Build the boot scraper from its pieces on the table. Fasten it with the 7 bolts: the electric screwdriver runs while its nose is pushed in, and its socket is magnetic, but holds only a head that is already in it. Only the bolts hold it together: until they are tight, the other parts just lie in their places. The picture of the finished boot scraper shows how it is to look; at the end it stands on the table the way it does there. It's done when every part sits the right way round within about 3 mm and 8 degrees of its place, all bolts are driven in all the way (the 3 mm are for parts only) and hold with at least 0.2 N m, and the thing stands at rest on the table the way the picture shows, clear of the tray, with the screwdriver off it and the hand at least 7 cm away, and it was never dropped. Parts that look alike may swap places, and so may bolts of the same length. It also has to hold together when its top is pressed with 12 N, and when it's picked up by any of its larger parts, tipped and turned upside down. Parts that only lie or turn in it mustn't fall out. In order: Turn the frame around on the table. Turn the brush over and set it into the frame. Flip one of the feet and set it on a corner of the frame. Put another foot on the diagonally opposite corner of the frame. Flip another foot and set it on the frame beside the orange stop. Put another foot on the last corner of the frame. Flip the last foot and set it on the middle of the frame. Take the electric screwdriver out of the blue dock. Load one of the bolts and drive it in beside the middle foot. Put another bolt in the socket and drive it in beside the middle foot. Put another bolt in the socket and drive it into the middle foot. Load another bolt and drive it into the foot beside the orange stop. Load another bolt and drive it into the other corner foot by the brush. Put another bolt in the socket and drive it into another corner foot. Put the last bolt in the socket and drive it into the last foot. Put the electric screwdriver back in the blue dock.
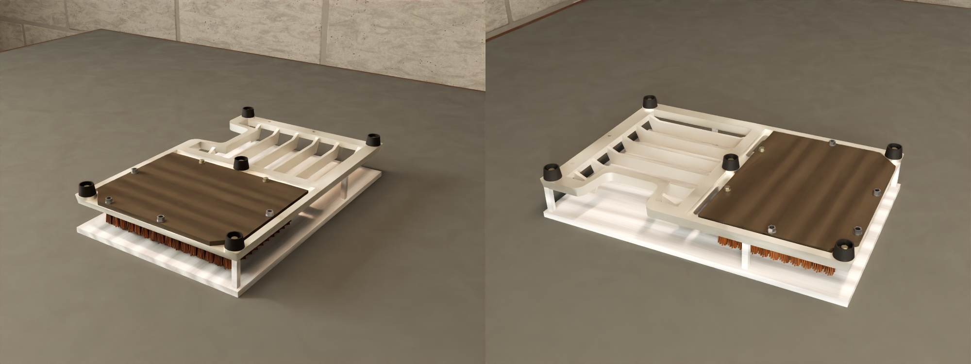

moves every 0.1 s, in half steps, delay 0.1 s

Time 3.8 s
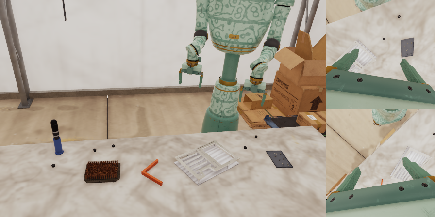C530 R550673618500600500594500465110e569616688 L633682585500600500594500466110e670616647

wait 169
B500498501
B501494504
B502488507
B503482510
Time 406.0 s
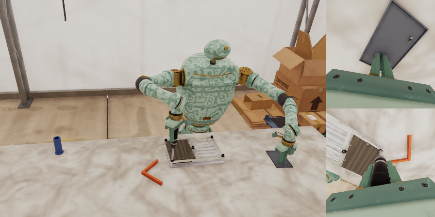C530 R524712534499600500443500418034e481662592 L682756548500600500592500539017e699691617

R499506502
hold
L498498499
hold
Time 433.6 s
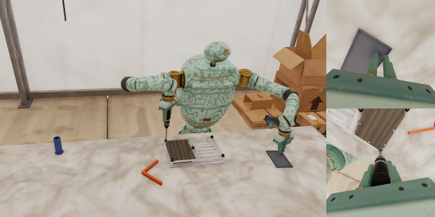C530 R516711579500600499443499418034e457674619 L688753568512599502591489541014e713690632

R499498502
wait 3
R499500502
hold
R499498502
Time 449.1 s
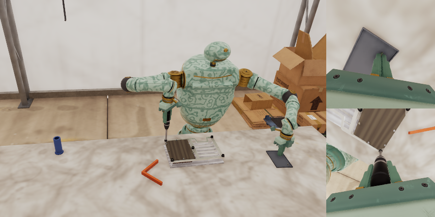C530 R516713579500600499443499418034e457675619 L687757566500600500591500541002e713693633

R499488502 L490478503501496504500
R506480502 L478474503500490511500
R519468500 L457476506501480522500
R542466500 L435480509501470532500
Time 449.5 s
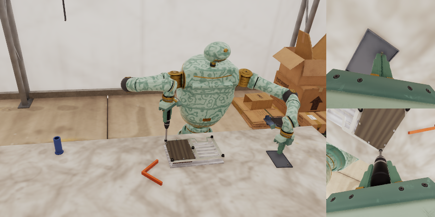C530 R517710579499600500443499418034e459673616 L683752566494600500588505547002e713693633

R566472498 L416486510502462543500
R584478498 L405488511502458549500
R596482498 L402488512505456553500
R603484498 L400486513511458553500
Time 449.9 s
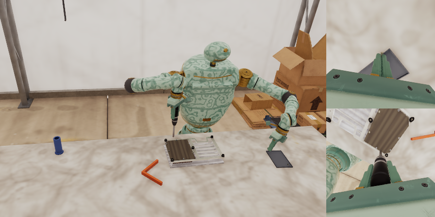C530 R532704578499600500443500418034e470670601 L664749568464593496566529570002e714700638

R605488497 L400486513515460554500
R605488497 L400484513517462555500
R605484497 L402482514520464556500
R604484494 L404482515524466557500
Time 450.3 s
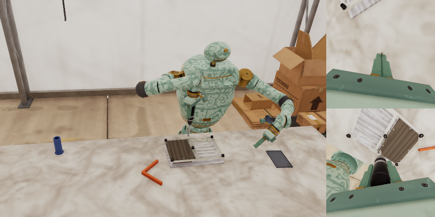C530 R555702578499600500443500418034e489667586 L643746571432573490528538588002e711710642

R604484494 L404482515527470556500e470570523
R606484495 L404480515529474557500
R605486497 L405480515531478558500
R605486497 L415482512530482553500
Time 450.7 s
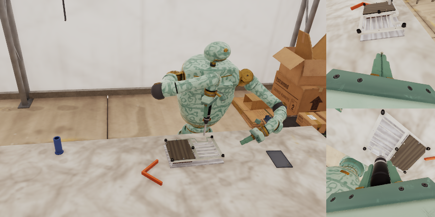C530 R578699576499600501443500418034e512664578 L622742574411542486495522597002e704725646

R606486495 L429484509526486545500
R599488495 L449488507520488535500
R586494497 L470494506510492520500
R565502497 L486496504504496508500
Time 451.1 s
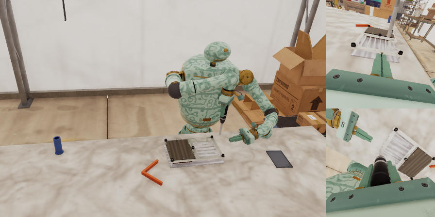C530 R600697576499600501443500418034e532660577 L609739575403517481481501598002e696735649

R539508499 L493498502501500503500
R520510498
R507508498 L499500502500500500500
hold
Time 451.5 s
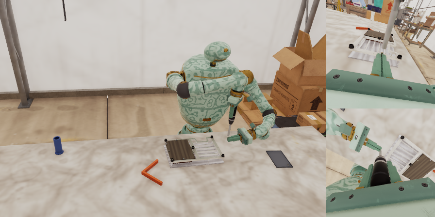C530 R608699575499600500443500418034e538661577 L608739575403515481481500598002e696736649

R497498501 L500498500
hold
L499498502
hold
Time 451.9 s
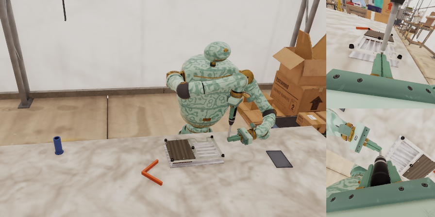C530 R608699575499600500443500418034e537662577 L608739575403515481481500598002e696735649

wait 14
R501498503
R501504504
R501506504
R499506502
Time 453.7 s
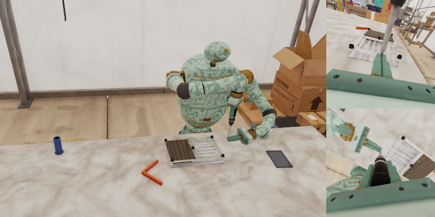C530 R608700575499600500443500418034e537662577 L608739575403515481481500598002e696735649

R499502502500508500500
R497500501500526500500e501516496
R499498502500540500500
R501498503500544500500
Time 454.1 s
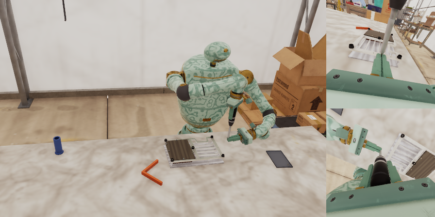C530 R608701575500600500429500429034e538665576 L608739575403515481481500598002e696736649

R503498503500544500500
R501498504500546500500
R499498504501546498500
R497498501501544498500
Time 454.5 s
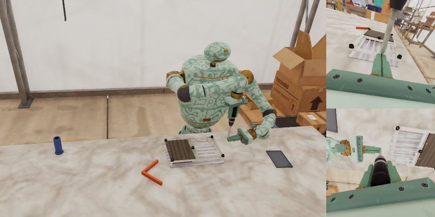C530 R608701576499600499409499458034e538667576 L608739575403515481481500598002e696736649

R500498500500546500500
R500498500500548500500
R501498503500548500500e502502501
R499498502500550500500
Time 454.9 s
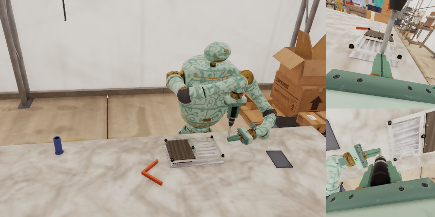C530 R608701575499600500400499492034e539668576 L608739575403515481481500598001e696736649

R499496502500550500500e499494502
R499496502500550500500
R501496503500550500500
R501498503500550500500e500500500
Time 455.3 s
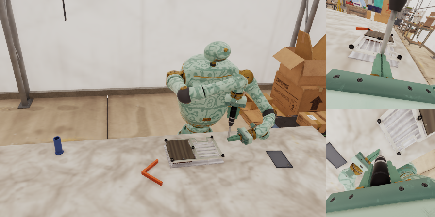C530 R608701576499600500405499530034e539668576 L608739575403515481481500598001e696735649

R500496500500550500500
R499496502501550498500
R499498502500548500500e498500499
R499498502500544500500e497490501
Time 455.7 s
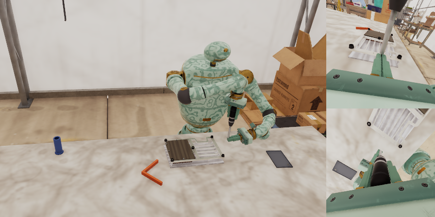C530 R608702576499600500423500563034e539669576 L608739576403515481481500598001e696735649

R500498500500534500500
R499496502500512500500
R499498502502494501500
hold
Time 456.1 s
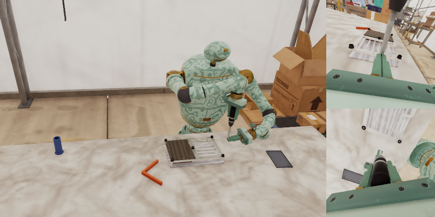C530 R608702576499600500431499572034e539668576 L608739575403515481481500598001e696735649

R499496502500498500500
hold
hold
hold
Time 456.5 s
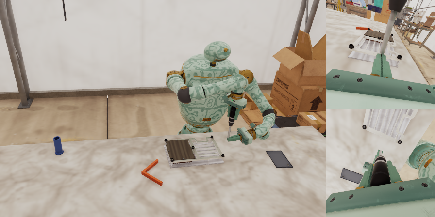C530 R608701576499600500430499572034e539668576 L608739575403515481481500598001e696735649

hold
hold
hold
hold
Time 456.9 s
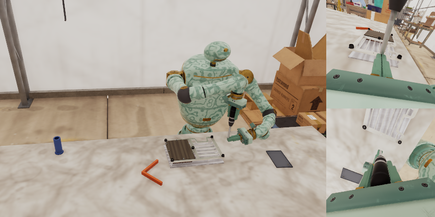C530 R608701576499600500430499572034e539668576 L608739575403515481481500598001e696735649

L499500502500500500514
L499500502500500500508
hold
hold
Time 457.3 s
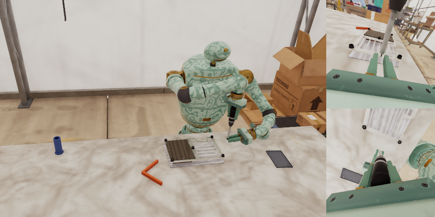C530 R608701576499600501430499572034e539668576 L608739575403515481481500598009e696735650

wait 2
L502498501
L506498502
R499496502 L514498503501500498500
R499494502 L525496502506498496500
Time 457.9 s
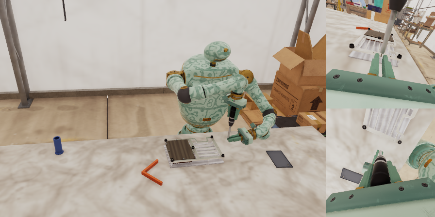C530 R608701576499600501430499572034e539668576 L609739576403515481481499598009e696735650

R496492492 L540498495514496490505
R491492478 L553502487523492483500
R481494457 L566508477535488474500
R470498434 L576512470546486465500
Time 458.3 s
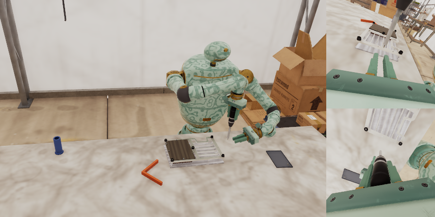C530 R606701570499600501430499572034e537666576 L620740573407531479474485595014e704727649

R465502420 L582514466550480460500
R462504415 L585514464551476459500
R465508424 L585514464548472460500
R473512439 L587512465544468458500
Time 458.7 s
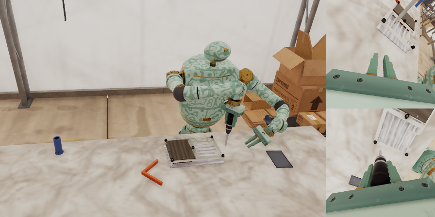C530 R598702553499600501430499572034e532665576 L639743565425563482450462578014e710712641

R482516462498500499500 L587512465543464458500
R491518482 L587512465539462456500
R498518495 L587510465535460455500
R500514500 L589508466531458454500
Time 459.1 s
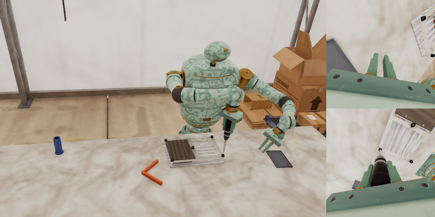C530 R596707547500600500430499572034e531668576 L658746556453587487420464547014e709702631

R499508502 L590506466527456452500
L589506466523454453500
R501498503 L584506466519454454500
L581508469514456454500
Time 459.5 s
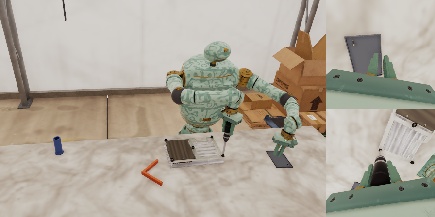C530 R596708547500600500430499572034e531669575 L678747549488599495401489510014e704693622

L569512473510464461500
L551516482506474470500
L529520491504486482500
L511520498501494492500
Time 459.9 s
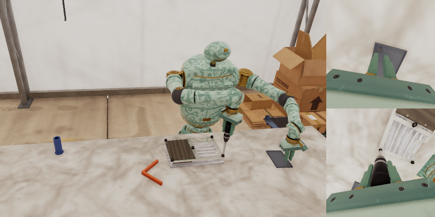C530 R596708547500600500430499572034e531669575 L690751544511599501401511489014e698691615

L502516501
L500508500
L500502500500502500500
hold
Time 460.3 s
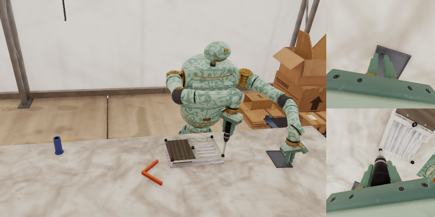C530 R596708547500600500430499572034e531669575 L691753544512599501401512489014e698692615

hold
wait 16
R499500502
R499502502
hold
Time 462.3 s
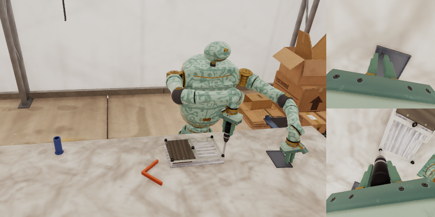C530 R596709547500600500430499572034e531669575 L691753544512599501401512489014e698692615

R499498502
R497498501
hold
R499498502
R499500502
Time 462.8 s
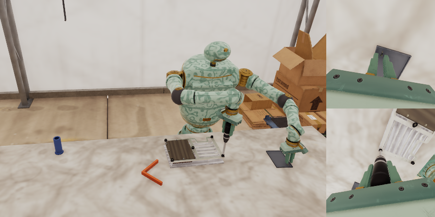C530 R595709547500600500430499572034e531670575 L691753544512599501401512489014e698692615

L499498502
R502498501
R502498501
R499500502
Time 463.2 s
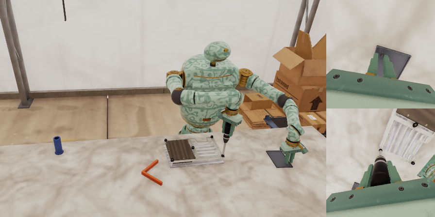C530 R596710547500600500430499572034e531670575 L691753544512599501401512489014e698692615

R499502502
R499500502
R499500502
hold
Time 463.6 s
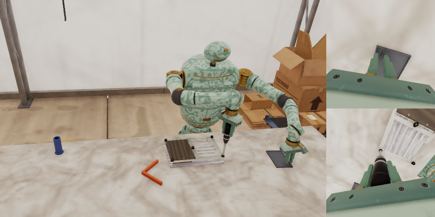C530 R596711547500600500430499572034e531670575 L691753544512599501401512489014e698692615

R500500500
hold
R501500503
R500500506
R497498503
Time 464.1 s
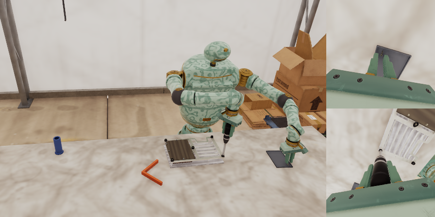C530 R596711547499600500430499572034e531670575 L691753544512599501401512489014e698692615

R496498499
R500498500
R504498501 L499498502
R501498503
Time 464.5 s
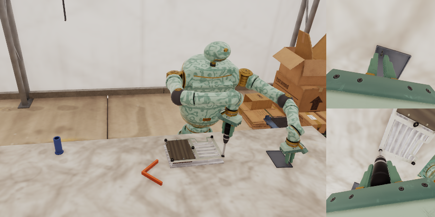C530 R596711547500600500430499572034e531670575 L691753544512599501401512489014e698692615

hold
R497498501
hold
hold
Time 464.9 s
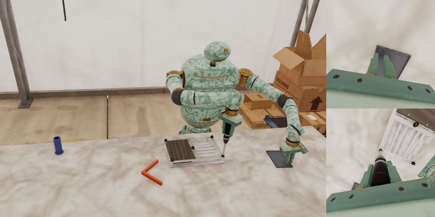C530 R596711547500600500430500572034e531670575 L690753544512599501401512489014e698692615

hold
Re494454506
hold
hold
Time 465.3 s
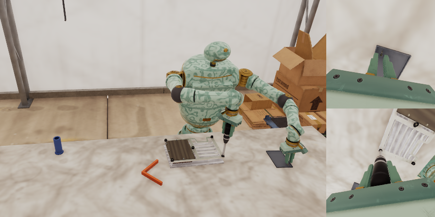C530 R596711547500600500430500572034e530665576 L690753544512599501401512489014e698692615

hold
hold
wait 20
L499500502
R499502502 L499504502
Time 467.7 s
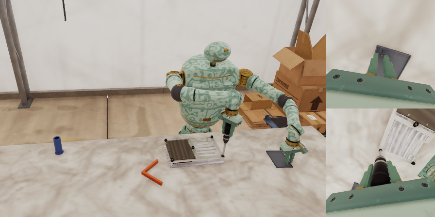C530 R596711547500600500430500572034e530665576 L690753544512599501401512489014e698692615

R499506502 L499508502
R499508502 L497512501
L497512501
L499510502
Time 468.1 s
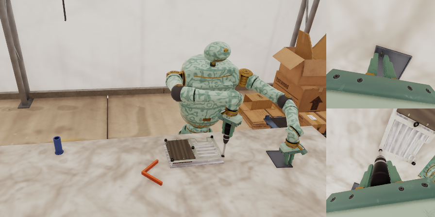C530 R596711547500600500430500572034e530665576 L690756545512599501401512489014e698693615

hold
R499506502 L500502500
L500500500498500499486
hold
